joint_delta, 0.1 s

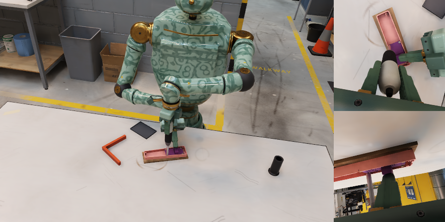R joints 26 20 -65 114 1 -76 -103, 453 2 810, 79 29 -53, -35 94 0, 0. L joints 95 5 -90 79 121 -108 3, 497 -28 941, 0 0 -100, -97 26 0, 30. Torso joints 296. Base. Camera 1409 75 1739, -79 -10 -61, -16 99 5

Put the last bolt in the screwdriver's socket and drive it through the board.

R501499500489514498497501 L496499499494499501496470 T499 B500500500
